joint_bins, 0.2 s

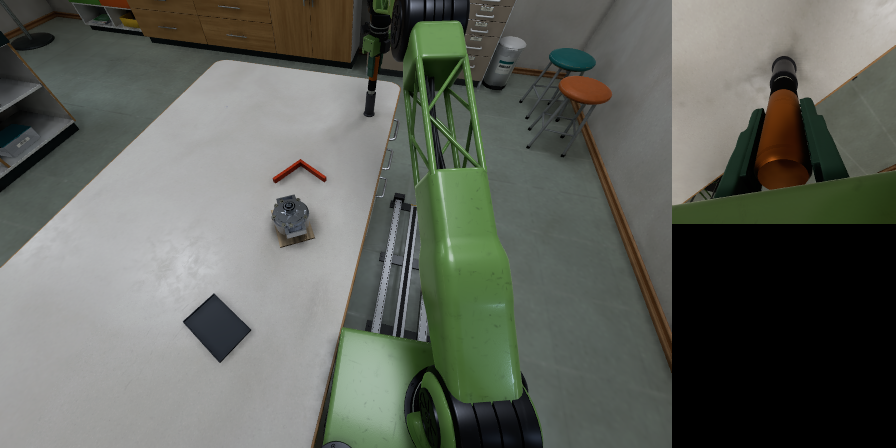R joints -14 60 46 0 73 -44, 1108 253 169, 1 2 -100, 84 -54 0, 32. Torso joints 574. Base. Head 10 55. Camera 11 207 724, 57 10 -82, 17 -98 0

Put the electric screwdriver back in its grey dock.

128 128 128 128 128 128 117 128 128 128 128 128 128
